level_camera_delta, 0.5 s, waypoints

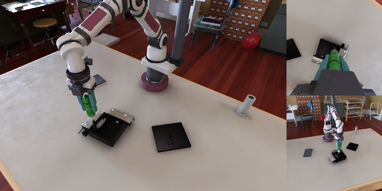R -196 457 418, 0 100 0, -98 0 20, 31. Camera 652, 1 68 73, 100 -1 0

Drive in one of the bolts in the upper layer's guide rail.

R498480515501500500469
